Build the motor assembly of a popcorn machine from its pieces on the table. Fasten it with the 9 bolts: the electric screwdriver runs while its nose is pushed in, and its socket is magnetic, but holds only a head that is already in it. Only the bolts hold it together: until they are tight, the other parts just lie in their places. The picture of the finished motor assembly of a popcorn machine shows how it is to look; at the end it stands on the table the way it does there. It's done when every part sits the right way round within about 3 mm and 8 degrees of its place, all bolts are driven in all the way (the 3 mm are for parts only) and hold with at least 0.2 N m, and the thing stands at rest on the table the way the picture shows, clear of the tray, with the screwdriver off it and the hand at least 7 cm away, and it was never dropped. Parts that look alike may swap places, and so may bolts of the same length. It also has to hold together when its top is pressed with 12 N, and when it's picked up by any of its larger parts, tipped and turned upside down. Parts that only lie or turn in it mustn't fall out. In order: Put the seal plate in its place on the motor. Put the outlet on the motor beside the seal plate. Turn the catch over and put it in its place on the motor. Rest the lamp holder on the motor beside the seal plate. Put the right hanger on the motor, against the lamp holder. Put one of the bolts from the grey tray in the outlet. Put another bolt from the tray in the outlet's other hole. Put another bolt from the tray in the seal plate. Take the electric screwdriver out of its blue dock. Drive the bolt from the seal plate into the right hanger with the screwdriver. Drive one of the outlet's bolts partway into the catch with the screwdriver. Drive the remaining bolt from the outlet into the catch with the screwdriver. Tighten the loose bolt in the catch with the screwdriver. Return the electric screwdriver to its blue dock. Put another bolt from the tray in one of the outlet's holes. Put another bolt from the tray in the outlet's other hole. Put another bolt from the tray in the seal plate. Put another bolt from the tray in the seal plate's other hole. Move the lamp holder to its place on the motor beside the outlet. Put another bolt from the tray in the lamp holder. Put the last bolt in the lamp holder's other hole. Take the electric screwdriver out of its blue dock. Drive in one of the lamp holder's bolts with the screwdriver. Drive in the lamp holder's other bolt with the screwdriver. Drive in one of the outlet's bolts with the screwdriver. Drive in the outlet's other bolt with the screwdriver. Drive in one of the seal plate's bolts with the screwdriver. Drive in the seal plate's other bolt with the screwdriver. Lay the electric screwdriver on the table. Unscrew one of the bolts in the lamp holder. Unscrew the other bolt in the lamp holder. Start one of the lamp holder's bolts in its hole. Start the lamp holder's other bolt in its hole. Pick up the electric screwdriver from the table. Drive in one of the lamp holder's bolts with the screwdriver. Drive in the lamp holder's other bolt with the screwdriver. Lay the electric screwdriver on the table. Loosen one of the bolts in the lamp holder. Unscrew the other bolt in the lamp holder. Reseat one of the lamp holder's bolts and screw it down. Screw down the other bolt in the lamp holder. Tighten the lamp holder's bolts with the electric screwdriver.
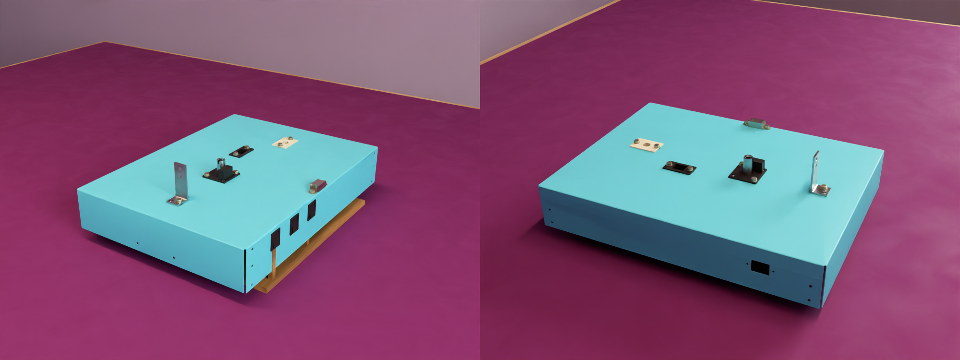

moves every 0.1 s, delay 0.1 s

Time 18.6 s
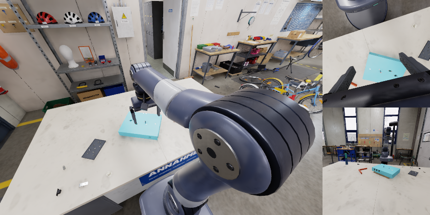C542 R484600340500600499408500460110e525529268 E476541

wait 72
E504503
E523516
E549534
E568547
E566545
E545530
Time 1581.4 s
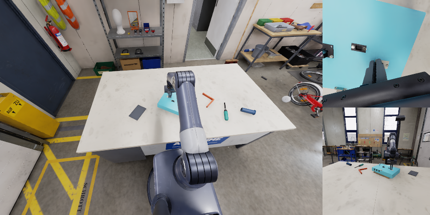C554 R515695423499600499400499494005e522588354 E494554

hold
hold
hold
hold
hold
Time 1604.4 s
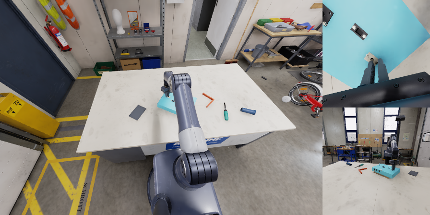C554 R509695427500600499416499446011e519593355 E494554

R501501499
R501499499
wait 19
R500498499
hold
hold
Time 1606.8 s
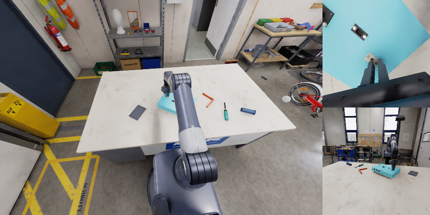C554 R509695426500600499416499446011e519592355 E494554

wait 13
R501499500500500500489
hold
hold
hold
hold
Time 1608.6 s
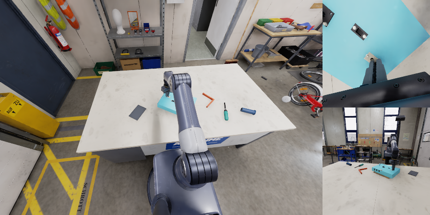C554 R509695426500600499416499446005e519592355 E494554

hold
hold
hold
hold
hold
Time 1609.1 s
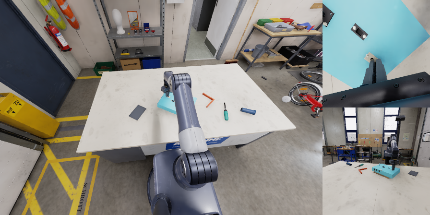C554 R509695426500600499416499446005e519592355 E494554

hold
hold
R501499499500497500500
R500499499500495500500
R500499499501496500500
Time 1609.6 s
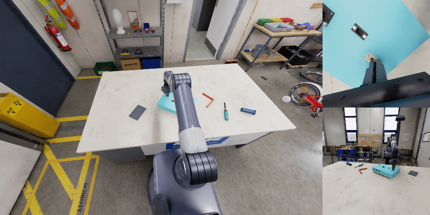C554 R509695426500600499417499444005e519592355 E494554

hold
hold
hold
hold
hold
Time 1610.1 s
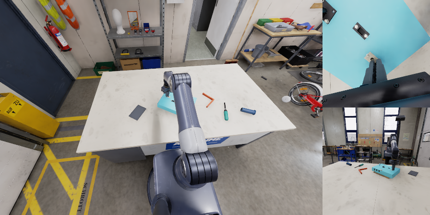C554 R509695426500600499419500442005e519592355 E494554

hold
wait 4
R500499499500498501500
R500499499500496500500
R500499499500495500500
hold
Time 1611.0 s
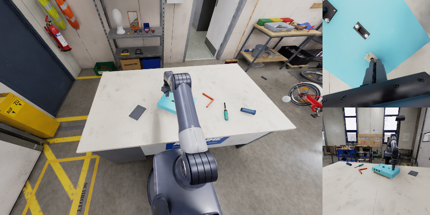C554 R509695426500600499420500440005e519592355 E494554

hold
hold
hold
hold
hold
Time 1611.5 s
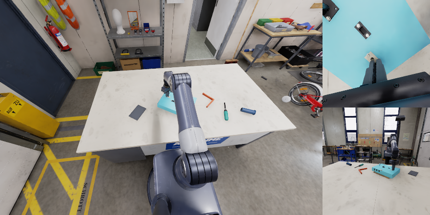C554 R509695426500600499422500438005e519592355 E494554

hold
hold
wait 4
R500499499500497500500
R500499500500494500500
R500499500500493500500
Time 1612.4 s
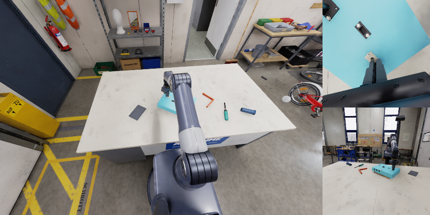C554 R509695426500600499423500436005e519592355 E494554

R500499499500493500500
hold
hold
hold
hold
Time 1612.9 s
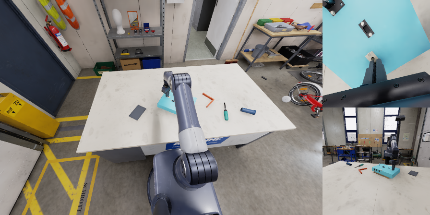C554 R509695426500600499428500430005e519592355 E494554

hold
hold
hold
hold
hold
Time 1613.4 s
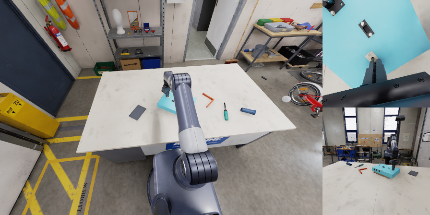C554 R509695426500600499428500430005e519592355 E494554

hold
hold
R500499499500497501500
R500500500500494501500
R500500500500493500500
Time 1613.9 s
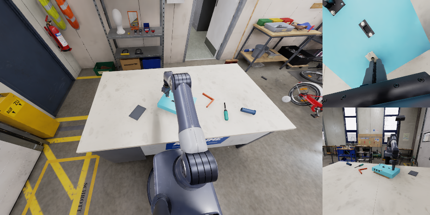C554 R509695426500600499430499428005e519592355 E494554

R500500500500493500500
R500500500500493500500
R500500500500493500500
R500500499500493500500
R500500499501493500500
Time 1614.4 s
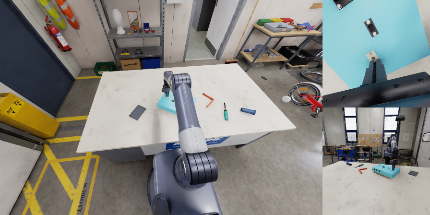C554 R509695427500600499440499420005e519593355 E494554

hold
R500500499500498500500
hold
hold
hold
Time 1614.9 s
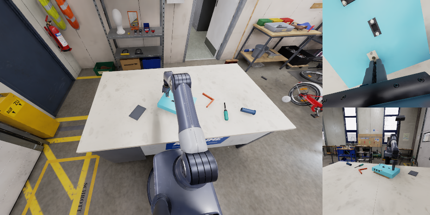C554 R509695427500600499445499416005e519592355 E494554

hold
hold
hold
hold
hold
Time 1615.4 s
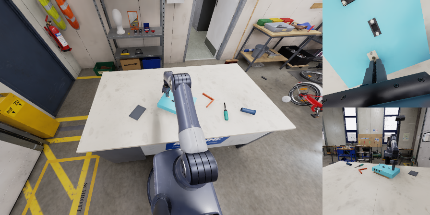C554 R509695427500600499445499416005e519592355 E494554

hold
hold
R500500499500498500500
R500500499500495500500
R500500499500494501500
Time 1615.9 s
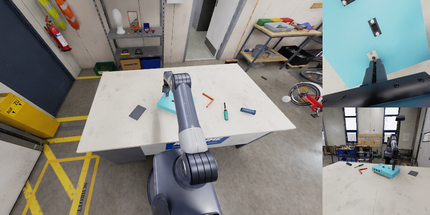C554 R509695427500600499446500416005e519592355 E494554

R500500499500494501500
R500500499500494500500
R500500499500494500500
R500500499500494500500
R501500499500494500500
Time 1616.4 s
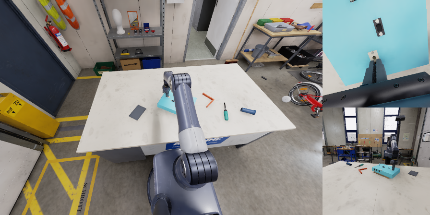C554 R509695427500600499456499410005e519592355 E494554

R501500499500494500500
R501500499500494500500
R501500499500494500500
R501500499500494500500
R501500499500496500500
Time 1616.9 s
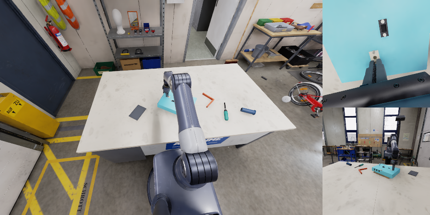C554 R509695427500600499468499405005e519592355 E494554

hold
hold
hold
hold
hold
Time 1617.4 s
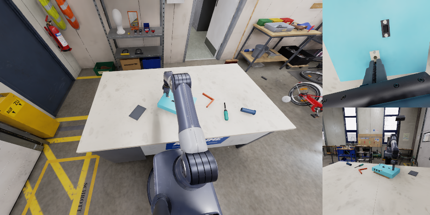C554 R509695427500600499470499405005e519592355 E494554

hold
hold
hold
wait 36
R501500499500500500514
R501500499500500500507
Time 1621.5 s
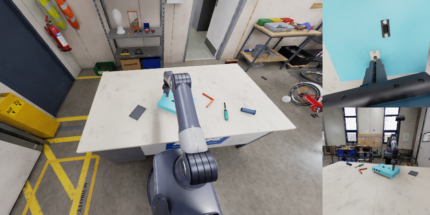C554 R509695427500600499470499405005e519592355 E494554

hold
R501499500
hold
hold
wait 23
R500499499500504500500
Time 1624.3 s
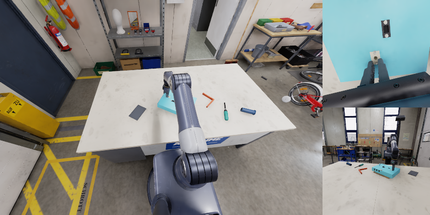C554 R509695427500600499470499405012e519593355 E494554

R500499498500510500500
R501499498500512500500
R501498499500512500500
R501498500500512500500
R501499499500512500500
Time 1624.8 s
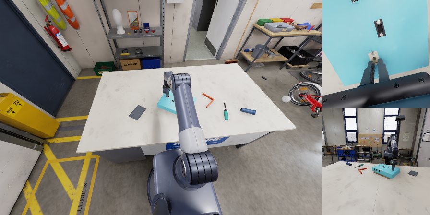C554 R509695426500600499453499412012e519592355 E494554

R501500499500512501500
R500499499500512501500
R500499500500512500500
R500500500500512500500
R500500499500512500500
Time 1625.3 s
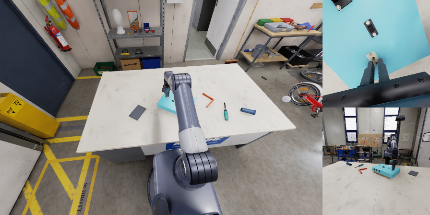C554 R509695427500600499435499424012e519593355 E494554

R500499499501512500500
R500499499501512500500
R500499499500512500500
R500499499500512500500
R500499499500512500500
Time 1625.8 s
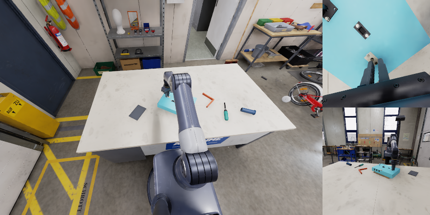C554 R509695426500600499418499443012e519592355 E494554

R501498499500508500500
hold
hold
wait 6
R501500500
hold
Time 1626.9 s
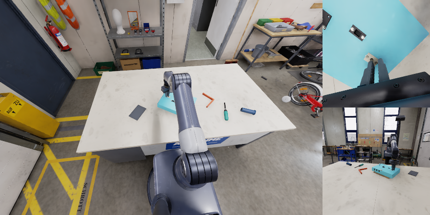C554 R509695426500600499413499451012e519592355 E494554

R501501499
hold
R500499499
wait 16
R501499499500500500488
hold
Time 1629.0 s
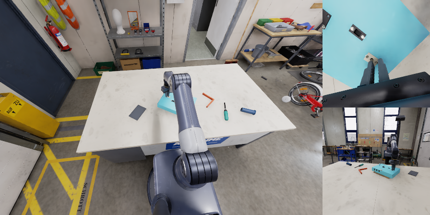C554 R509695427500600499413499450012e519593355 E494554

hold
hold
hold
hold
hold
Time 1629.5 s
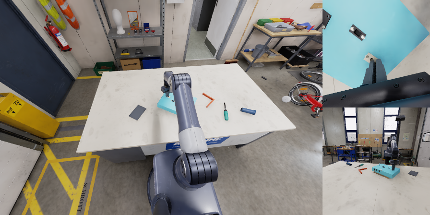C554 R509695427500600499413499450005e519593355 E494554

hold
hold
hold
hold
hold
